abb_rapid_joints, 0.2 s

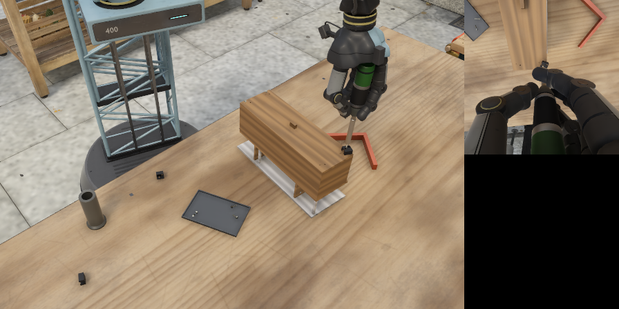R joints -14 40 17 79 -15 56 -64, 804 333 1060, 13 4 -99, -13 99 3, 19, tips 0 -17 176, 30 -6 174, 0 25 178, -30 0 177. Torso joints 506. Base. Camera 1377 -184 1638, -65 28 -71, 39 92 0
MoveAbsJ [-13.7,39.7,17.3,78.6,-14.7,55.5,-63.6], vmax, fine, tool0;
g_MoveTo 18.6;
Set_thumb [0.0,-16.7,175.9];
Set_index [30.3,-5.7,173.8];
Set_middle [0.0,25.2,178.2];
Set_ring [-30.3,0.4,177.0];
Set_torso [505.5];
Set_base [0.0,0.0,0.0];

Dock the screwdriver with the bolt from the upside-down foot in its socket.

MoveAbsJ [-13.6,39.6,17.3,78.6,-14.7,55.5,-63.6], vmax, fine, tool0;
g_MoveTo 3.7;
Set_thumb [0.0,-1.4,168.7];
Set_index [30.3,-5.3,173.9];
Set_middle [0.0,7.3,172.5];
Set_ring [-30.3,-8.6,172.3];
